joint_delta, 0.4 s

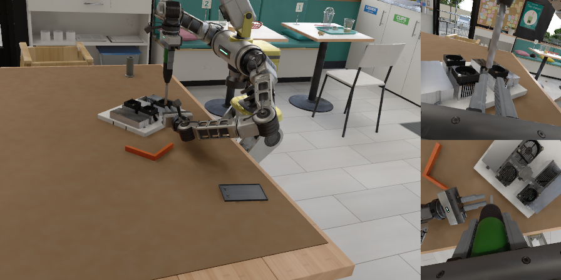R joints 115 -3 -84 74 -67 101 -101, 388 86 286, 1 0 -100, 0 -100 0, 37. L joints 41 63 -68 102 -13 54 -111, 379 117 109, 0 -100 -1, -100 0 0, 13. Torso joints 316. Base. Camera 946 1704 818, -39 -81 -44, -92 38 11

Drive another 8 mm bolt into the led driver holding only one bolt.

R473556480440462517379463 L527608502487428570547500 B500500500
